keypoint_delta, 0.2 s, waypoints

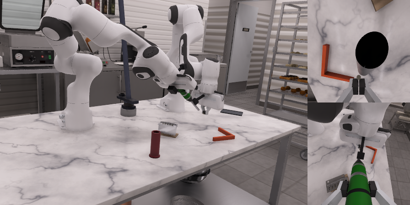R 155 244 1239, 59 64 49, 72 -13 -68, 35. L 302 378 1354, -2 100 -2, -63 0 78, 2. Camera 1257, 2 25 97, 100 -6 0

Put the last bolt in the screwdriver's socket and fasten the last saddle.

R503507499529490478479499525 L501500501502500495496500502
